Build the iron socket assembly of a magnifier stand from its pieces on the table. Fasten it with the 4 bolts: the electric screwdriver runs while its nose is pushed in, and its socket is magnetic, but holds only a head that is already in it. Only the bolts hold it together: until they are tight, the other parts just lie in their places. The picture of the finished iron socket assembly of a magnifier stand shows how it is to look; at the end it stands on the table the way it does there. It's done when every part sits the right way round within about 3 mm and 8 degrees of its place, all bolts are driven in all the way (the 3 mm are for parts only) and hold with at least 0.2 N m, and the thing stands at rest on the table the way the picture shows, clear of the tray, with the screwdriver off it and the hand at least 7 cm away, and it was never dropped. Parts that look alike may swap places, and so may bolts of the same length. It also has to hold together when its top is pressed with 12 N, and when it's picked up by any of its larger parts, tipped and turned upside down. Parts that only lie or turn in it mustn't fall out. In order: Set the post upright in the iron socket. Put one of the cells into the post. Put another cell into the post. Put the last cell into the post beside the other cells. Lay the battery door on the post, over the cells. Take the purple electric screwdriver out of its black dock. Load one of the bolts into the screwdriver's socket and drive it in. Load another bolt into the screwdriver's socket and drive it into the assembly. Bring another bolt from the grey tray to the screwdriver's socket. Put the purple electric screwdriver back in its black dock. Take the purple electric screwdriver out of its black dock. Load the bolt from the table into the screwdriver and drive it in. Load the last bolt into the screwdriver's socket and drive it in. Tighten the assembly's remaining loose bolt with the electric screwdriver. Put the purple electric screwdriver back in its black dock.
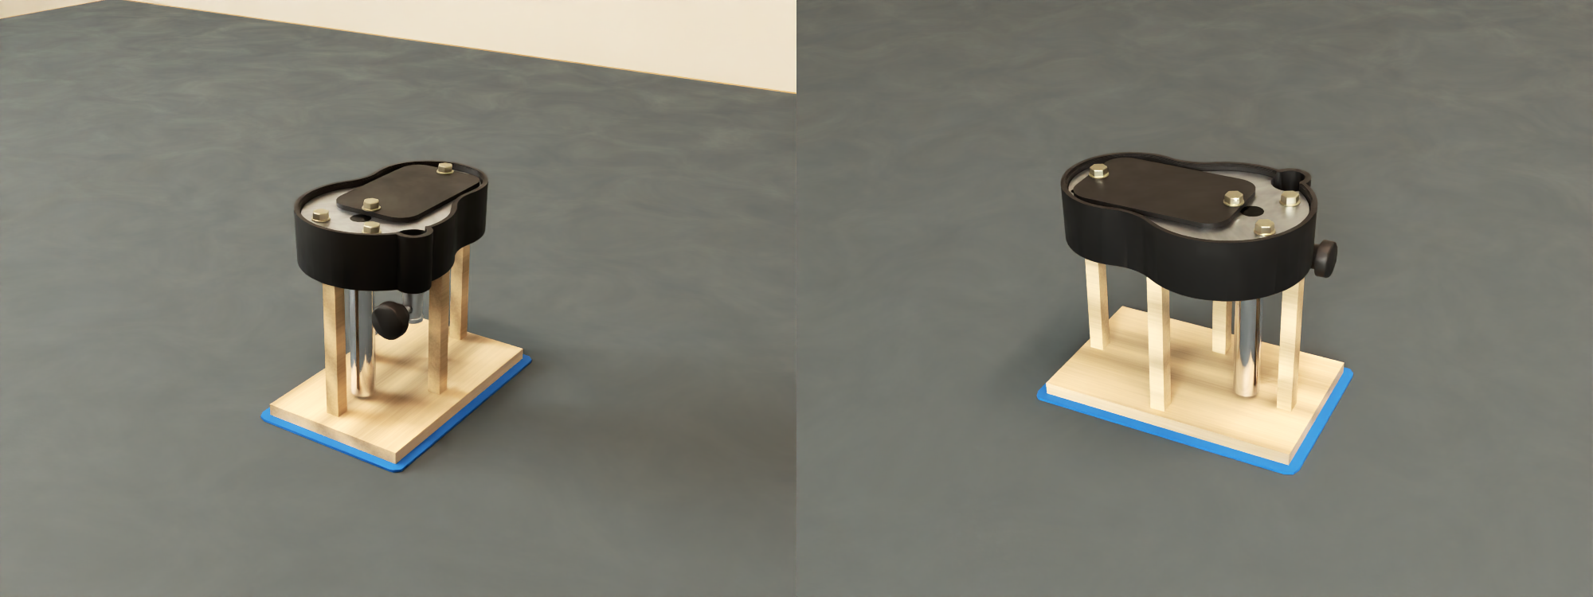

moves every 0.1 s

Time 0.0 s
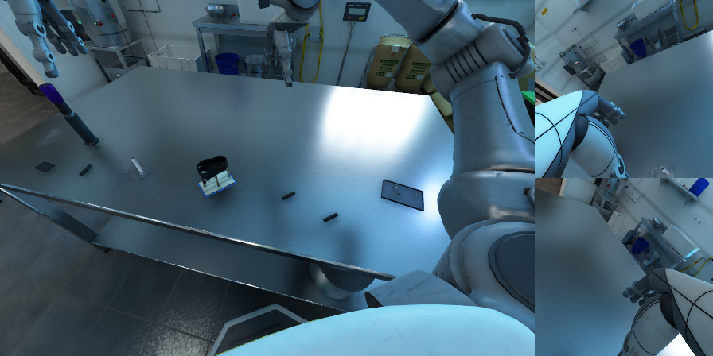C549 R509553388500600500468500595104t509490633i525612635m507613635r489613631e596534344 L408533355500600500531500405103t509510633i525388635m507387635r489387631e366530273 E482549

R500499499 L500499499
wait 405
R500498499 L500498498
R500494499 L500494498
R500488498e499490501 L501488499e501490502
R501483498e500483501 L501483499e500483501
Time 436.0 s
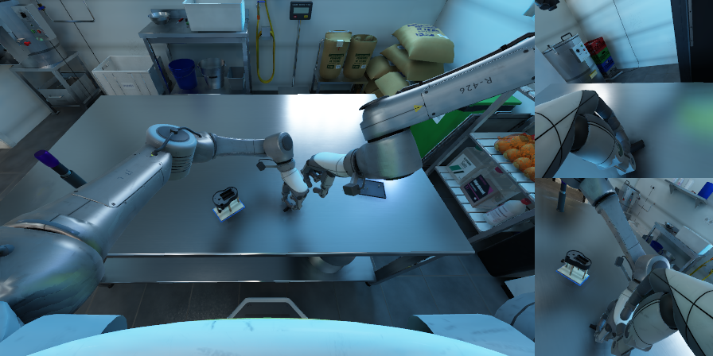C552 R535615330490599495439497579000t518539622i519562624m506547580r489543572e618507307 L524662342489598484428503569000t519454620i520445621m507453569r489455562e447581330 E500552

L499502499t502477488i504520486m500499499r500499499
L499501500t502476488i504521486m500499499r500498499
Lt502476488
L498499500t502476488i504521486
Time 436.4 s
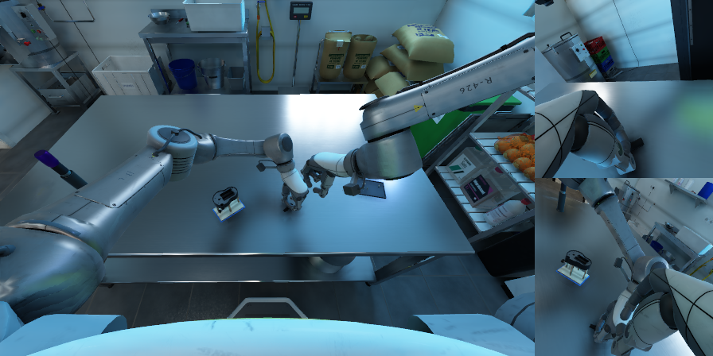C552 R535615330490599495439497579000t518539622i519562624m506547580r489543572e618507307 L523663342489598484428503569000t519454621i520445621m507452568r489453560e447581330 E500552

L497498501t503476487
L497499501t503476487
L498499500t503476487i505522485
L498499499t503476487
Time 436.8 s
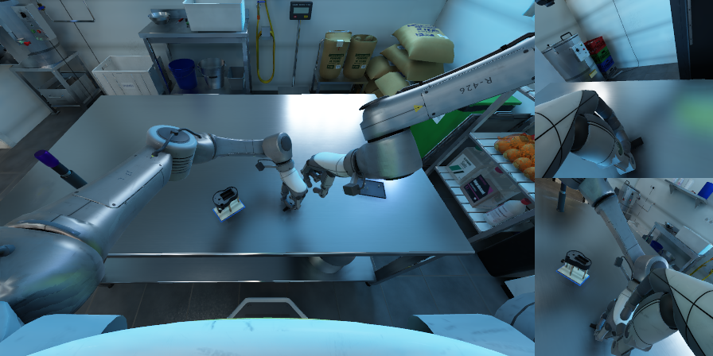C552 R535615330490599495439497579000t518539622i519562624m506547580r489543572e619507307 L523663343489598484428503569000t519454621i520445621m507452568r489453560e447581330 E500552

L498497500t503476487
L499496499t502478488i504519487m500500501r500501501
L499495499t501489495i502509495m500502503r500502504
L497496496t499502500i499497501m500501507r500501506
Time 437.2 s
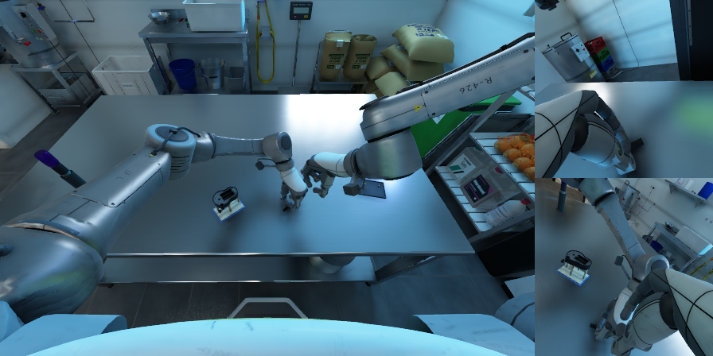C552 R535615330490599495439497579000t518539622i519562624m506547580r489543572e619507307 L522662343489598484428503569000t519454621i521445621m507452569r489454562e446580330 E500552

L492498491t498510501i498490502m500501510r500503508
L491500489t499506501i498494502m500500509r500502507
Lt499507501i499493501r500501505
L499501498t499507500i499493500
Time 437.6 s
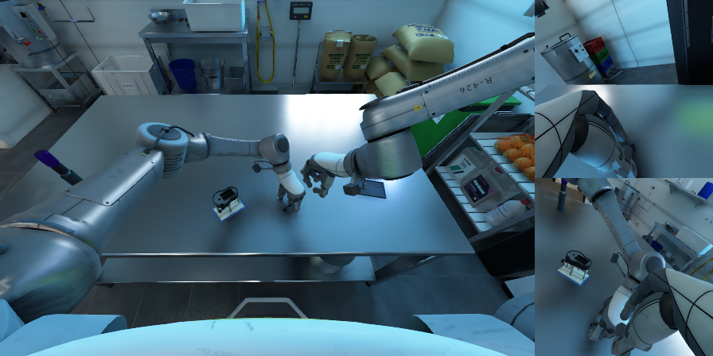C552 R535615330490599495439497579000t518539622i519562624m506547580r489543572e619507307 L520662340489598485428503569000t518462622i519437624m507454579r489457570e442580331 E500552

L500502499t499508500i499493500r500500501
L500504499i499495500
L499505499
L499505499
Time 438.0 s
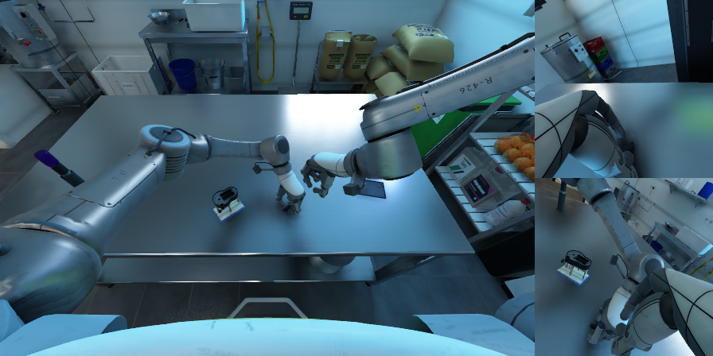C552 R535615330490599495439497579000t518539622i519562624m506547580r489543572e619507307 L520663340489598484428503569011t516469622i518430623m507453580r489457571e443581330 E500552

L499504499
L500503499
hold
hold
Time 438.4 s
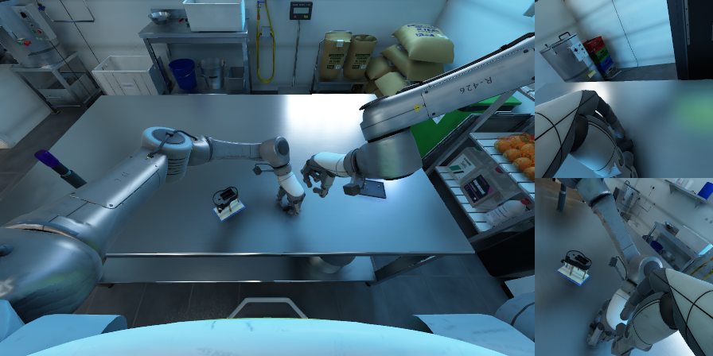C552 R535615330490599495439497579000t518539622i519562624m506547580r489543572e619507307 L521665341489598484428503569011t516469622i518430623m507453580r489457571e444582330 E500552

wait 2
Lt500499500i500501500
Lt500500501
Lt500497500i500503499m500500499r500500499
Lt500494499i501506498m500500497r500500497
Lt500493499i501507498m500500496r500500497
Lt500494498i501506498m500500496r500500497
Lt500495499i501505499m500500497r500500497
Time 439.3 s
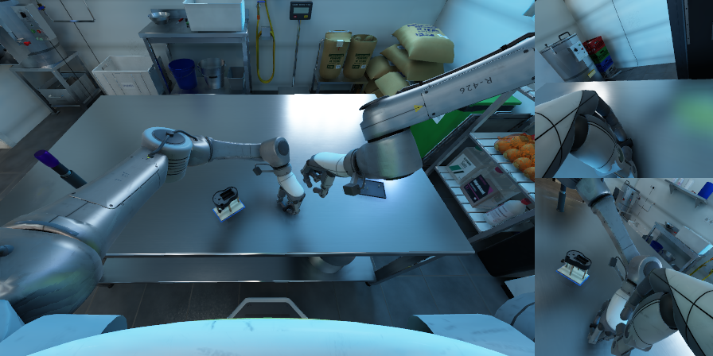C552 R535615330490599495439497579000t518539622i519562624m506547580r489543572e619507307 L521665340489598484428503569001t518462620i519437621m507454575r489457568e444582330 E500552

Lt500496499m500500497r500500497
Lt500497500i500503500m500500497r500500497
Lt500497500i500503500m500500497r500499497
Lt500497500m500500497r500499497
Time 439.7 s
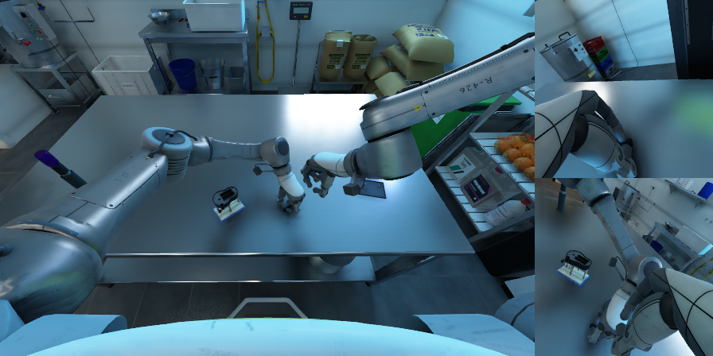C552 R535615330490599495439497579000t518539622i519562624m506547580r489543572e619507307 L521665340489598484428503569000t518460621i519439622m507453572r489456564e444582330 E500552

Lt500496499i501504499m500500497r500499497
Lt500496499m500499498
Lt500496499i501504499m500499498r500499498
Lt500495499m500499499
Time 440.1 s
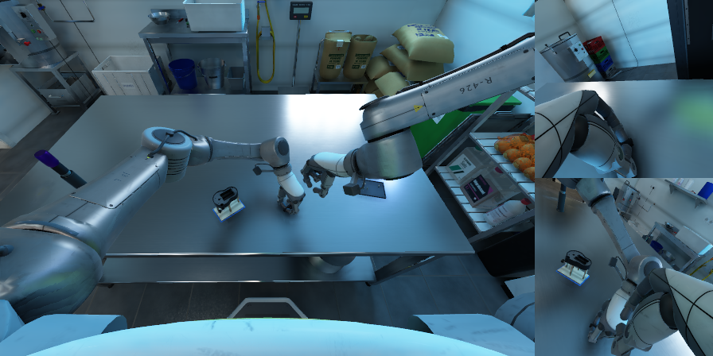C552 R535615330490599495439497579000t518539622i519562624m506547580r489543572e619507307 L521665340489598484428503569000t518460621i520440622m507453569r489455561e444582330 E500552

Lt500495499i500505498m500499499r500498499
Lt500495499
Lt500495499
Lt500495498
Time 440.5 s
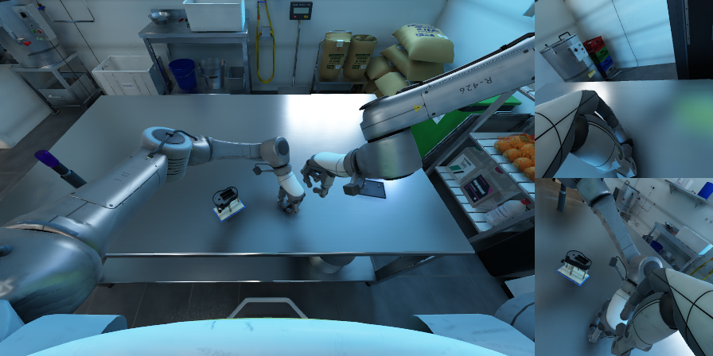C552 R535615330490599495439497579000t518539622i519562624m506547580r489543572e619507307 L521665341489598484428503569000t518460621i519440622m507452568r489453560e444582330 E500552

Lt500495498
Lt500495498i501505498
Lt500495499
Lt500495499
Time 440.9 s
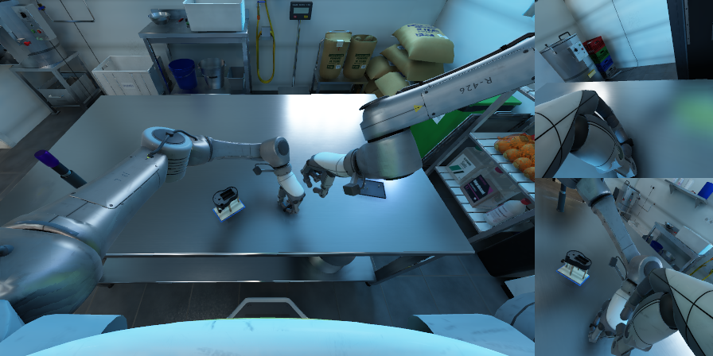C552 R535615330490599495439497579000t518539622i519562624m506547580r489543572e619507307 L521665341489598484428503569000t518460621i519440622m507452568r489453560e444582330 E500552

Lt500495499
L499499499t500495498
L498496499t500495498
L497492499t500495498
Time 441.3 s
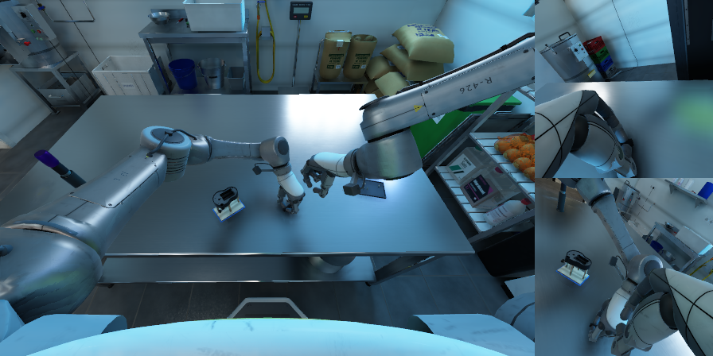C552 R535615330490599495439497579000t518539622i519562624m506547580r489543572e619507307 L520664341489598484428503569000t518460621i519440622m507452568r489453560e443582330 E500552

L492485499499501501500t500495498
L485479499498501503500t500495498
L475474500497501505500t500495498
L467470500496502506500t500495498
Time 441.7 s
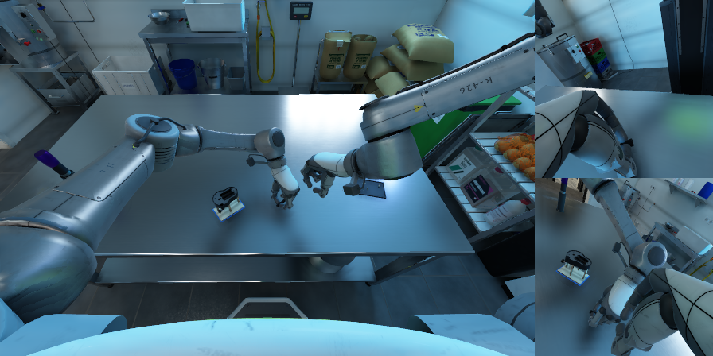C552 R535615330490599495439497579000t518539622i519562624m506547580r489543572e619507307 L512655341484597482429501570000t518460621i519440622m507452568r489453560e438575332 E500552

L462468501495502506500t500495498
L460468501495502507500t500495498
L460469502495502507500t500495498
L460469503494502507500t500495498
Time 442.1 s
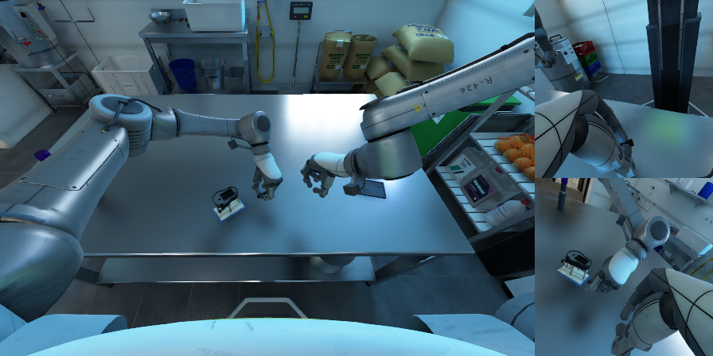C552 R535615330490599495439497579000t518539622i519562624m506547580r489543572e619507307 L495641341474594476431499573000t518460621i519440622m507452568r489453560e427565333 E500552

L459474503494503508500t500495498
L457481502494503509500t500495498
L454491502493503509500t500495498
L454501502493502508500t500495498
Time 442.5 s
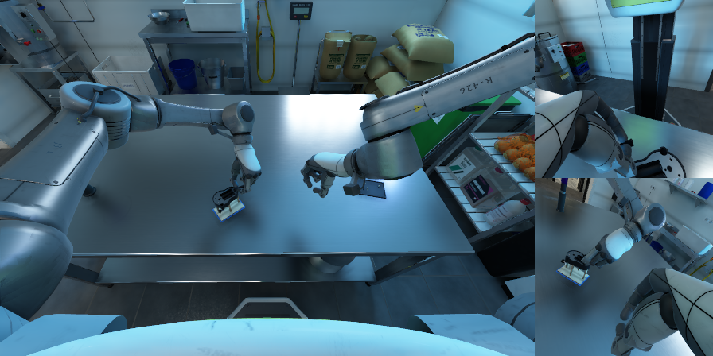C552 R535615330490599495439497579000t518539622i519562624m506547580r489543572e619507307 L476635342463588470434498575000t518460621i519440622m507452568r489453560e419558333 E500552

L463509501495502507500t500495498
L474511500496502505500t500495498
L487507499498501503500t500495498i501505498
Lt500495498
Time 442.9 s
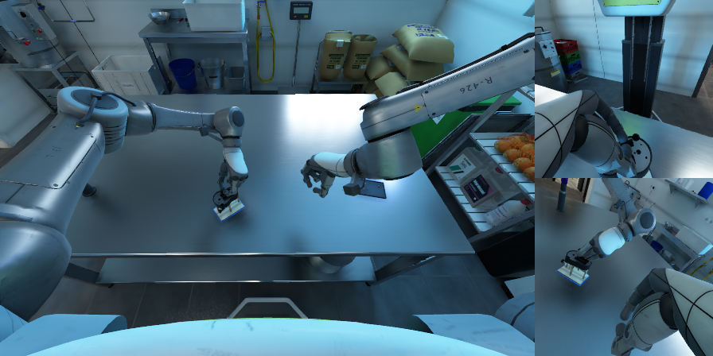C552 R535615330490599495439497579000t518539622i519562624m506547580r489543572e619507307 L467638342457584466435498576000t518460621i520440622m507452568r489453560e417560331 E500552

L499500499t500495498
Lt500494498
Lt500494498
Lt500494498
Lt500494498
Lt500494498i501506498
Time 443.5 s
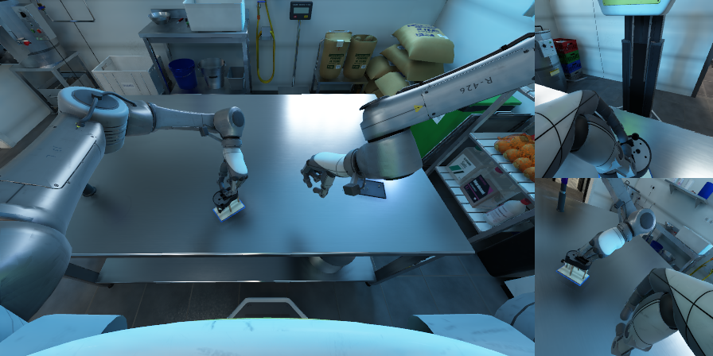C552 R535615330490599495439497579000t518539622i519562624m506547580r489543572e619507307 L466638343457584466436498576000t518460621i520440622m507452568r489453560e417560331 E500552

Lt500494498
Lt500494498
Lt500494498
Lt500493498
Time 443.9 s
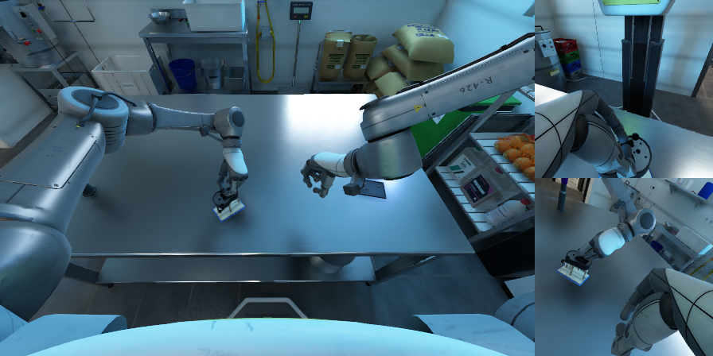C552 R535615330490599495439497579000t518539622i519562624m506547580r489543572e619507307 L466638343457584466436498576000t518460622i520441623m507452568r489453560e417560331 E500552

Lt500493498
Lt500493498
Lt500493498
Lt500493498
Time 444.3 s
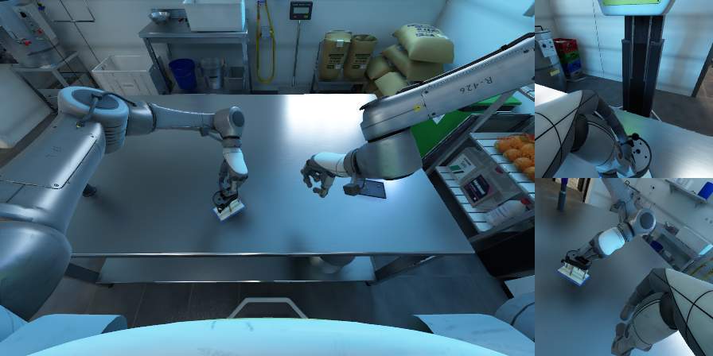C552 R535615330490599495439497579000t518539622i519562624m506547580r489543572e619507307 L466638343457584466436498576000t518459622i520440623m507452568r489453560e417560331 E500552

Lt500494497
Lt500494497i500507497
Lt500494497
Lt500493497i501506497
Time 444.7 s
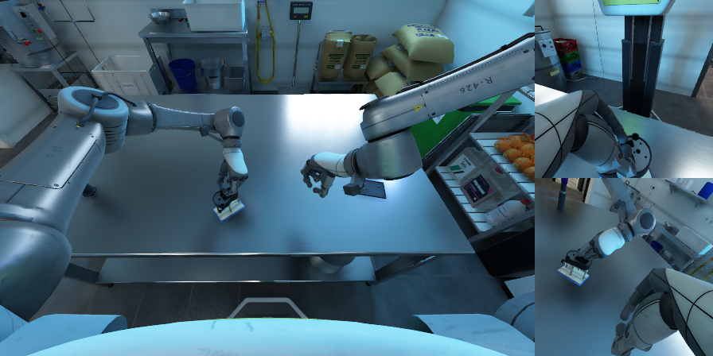C552 R535615330490599495439497579000t518539622i519562624m506547580r489543572e619507307 L466638343457584466436498576000t518460622i519441623m507452568r489453560e417560331 E500552

Lt500493497
Lt500493497
Lt500493497
Lt500493497
Lt500493497
Lt500493497
Lt500493497
Lt500493497
Lt500493497
